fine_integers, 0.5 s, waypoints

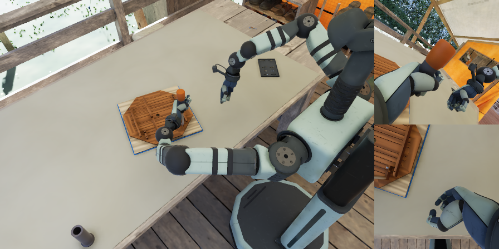R 454 45 100, -44 69 -57, 47 -36 -81, 6, tips 15 26 91, 15 53 92, 5 37 62, -8 34 55. L 513 164 166, -26 -96 5, -96 26 -1, 0, tips 29 -54 86, 16 -31 58, 4 -30 58, -8 -27 53. Base. Camera -72 676 994, 48 -39 -79, -66 -75 -4
45377,4456,9951,-20259,-8169,2086,623,1463,2588,9060,1481,5274,9150,516,3667,6226,-835,3386,5532,51274,16368,16605,9762,-12899,10353,0,2905,-5433,8599,1644,-3066,5847,428,-3008,5795,-776,-2727,5259,0,0,0

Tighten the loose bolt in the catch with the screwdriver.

45422,4474,9919,-20260,-8165,2093,653,1472,2545,9065,1485,5212,9143,482,3681,6181,-833,3385,5542,52472,16034,18935,9717,-12791,10347,60,2755,-5892,8279,1822,-3858,4653,423,-3919,4712,-834,-3734,4478,2,-67,-2
